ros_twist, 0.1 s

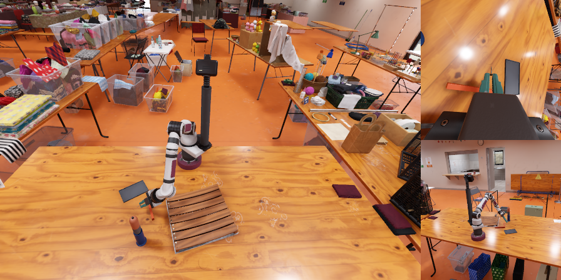R 436 101 63, 31 -60 -74, -21 -80 56, 6. Camera 667 728 979, -61 -50 -62, -66 75 5

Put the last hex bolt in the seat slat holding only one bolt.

twist: {linear: {x: 0.003, y: 0.106, z: 0.021}, angular: {x: -0.57, y: 0.32, z: 1.08}}
gripper: {position: 0.000}
